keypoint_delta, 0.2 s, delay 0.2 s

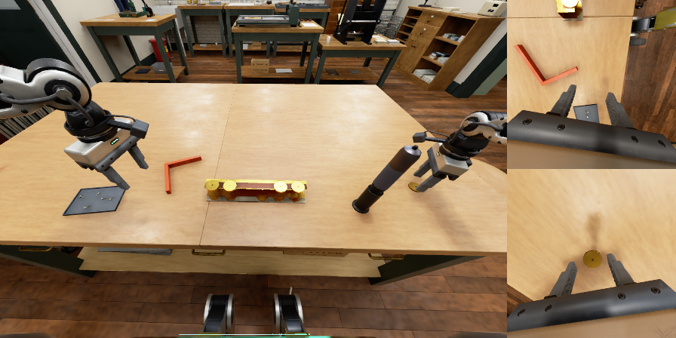R 542 432 339, 0 100 0, 46 0 89, 57. L -293 314 266, 0 100 0, -26 0 -97, 56. Base. Head 0 48. Camera 469, 0 74 67, 100 0 0

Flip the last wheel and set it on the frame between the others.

R505518499502501504498501495 L500500500 B500500500 E501500
